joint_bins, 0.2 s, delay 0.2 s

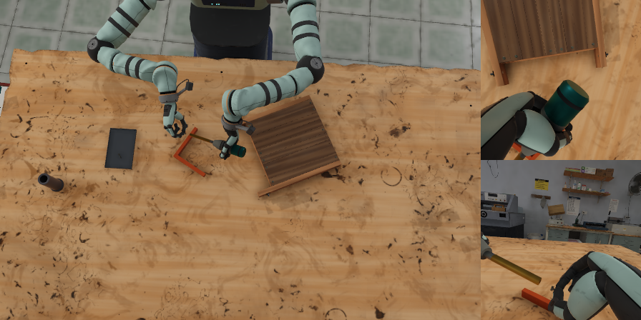R joints 71 59 -39 121 51 -85 132, 647 -123 113, 44 54 -72, 87 -44 21, 0, tips 15 33 90, 16 43 91, 6 36 58. L joints 105 37 -55 76 -146 100 0, 726 16 153, 83 -40 -38, 31 -24 92, 0, tips 12 -35 102, 19 -44 103, 4 -38 100. Torso joints 84. Base. Camera 1075 80 1466, -25 -1 -97, -5 100 1

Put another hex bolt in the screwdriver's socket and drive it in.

128 126 129 128 126 128 130 0 128 128 128 128 128 128 128 128 128 128 128 128 128 128 128 128 2 128 128 128 128 128 128 128 128 128 128 128 128 128
